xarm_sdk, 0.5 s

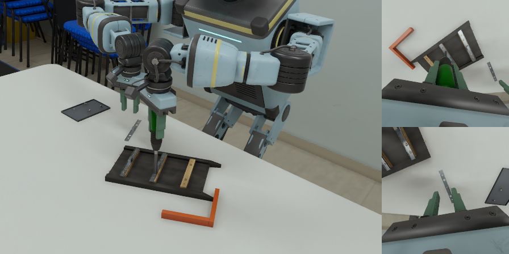R 455 -124 862, -1 0 -100, 36 -93 0, 30. L 574 102 924, 0 0 -100, -32 -95 0, 31. Base. Camera 1243 707 1461, -70 -51 -50, -63 77 8
right.set_servo_cartesian([455.0, -124.0, 862.2, 179.8, 0.4, 21.0])
right.set_gripper_position(230)
left.set_servo_cartesian([574.2, 101.7, 923.5, -179.9, 0.1, -18.9])
left.set_gripper_position(241)
base.move(0.0, 0.0, 0.0)

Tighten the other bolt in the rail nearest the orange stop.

right.set_servo_cartesian([455.1, -124.0, 862.1, 179.9, 0.4, 21.0])
left.set_servo_cartesian([574.3, 101.7, 922.5, -179.9, 0.1, -18.9])
left.set_gripper_position(0)
